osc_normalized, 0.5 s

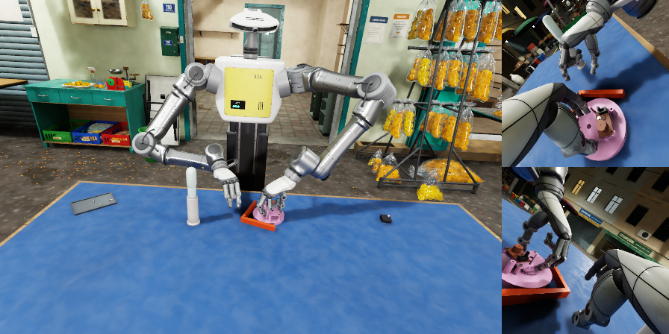R 523 -21 58, 45 22 -87, 78 37 50, 43, tips 12 10 134, 16 92 136, 7 47 80, -11 44 71. L 512 120 35, -1 1 -100, -39 92 1, 47, tips 13 -17 135, 26 -80 136, 7 -82 135, -11 -43 69. Base. Camera 1391 39 628, -90 -1 -43, -3 100 5

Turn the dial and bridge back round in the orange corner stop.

[0.000, 0.000, 0.000, 0.000, 0.000, 0.000, 0.16, 0.000, 0.000, 0.000, 0.000, 0.000, 0.000, 0.000, 0.000, 0.000, 0.000, 0.000, 0.000, -0.036, 0.010, 0.002, 0.001, -0.003, 0.542, 0.38, 0.000, 0.000, 0.000, 0.000, 0.000, 0.000, 0.000, 0.000, 0.000, 0.000, 0.000, 0.006, 0.000, 0.000, 0.000]
